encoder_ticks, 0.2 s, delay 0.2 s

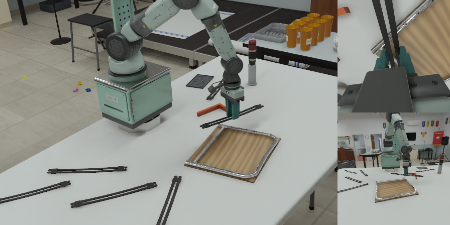R joints -14 48 15 114 -31 22 -19, 392 159 88, 0 0 -100, 95 -31 0, 27. Camera 1361 -1194 1006, -62 63 -47, 74 67 -8
1891,2591,2218,3345,1699,2298,1835,27

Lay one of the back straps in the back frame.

2023,2562,2275,3411,1583,2296,1593,21
